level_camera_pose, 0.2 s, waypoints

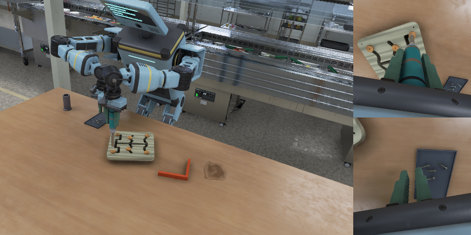R -312 738 1287, -2 99 -13, -99 0 17, 13. L -206 634 1017, 0 100 -1, -90 0 43, 30. Base. Camera 838, 5 50 87, 99 -11 0
R422684572498599487401500517013 L448658504500600499410500543030 B500500500

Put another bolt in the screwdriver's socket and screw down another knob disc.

R420686576496600493416500555013 L448658504500600499410500543001
